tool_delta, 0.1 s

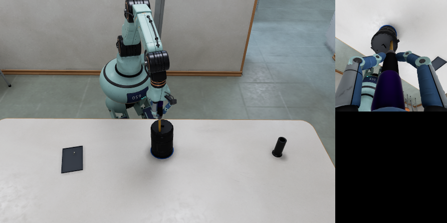R -27 830 930, 1 100 3, -98 1 -19, 21, tips 0 -20 146, 17 9 145, -14 8 145. Base. Camera 1109, 1 66 75, 100 -1 0

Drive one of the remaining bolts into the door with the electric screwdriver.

R500500516499498500502t500532480i463479469m535480469 B500500500
